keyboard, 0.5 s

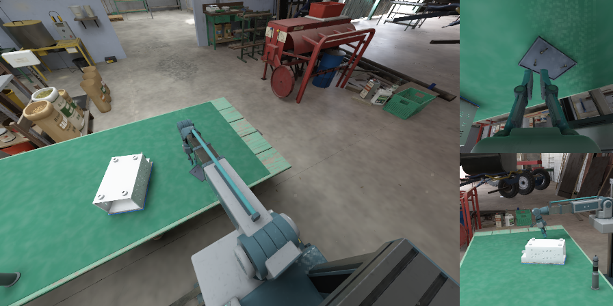R -217 736 554, 6 95 -30, 100 -6 3, 11. Base. Head -28 50. Camera 806, 0 76 65, 100 0 0

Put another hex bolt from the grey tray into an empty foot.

> d2 f21 s9 k2 e7 j2
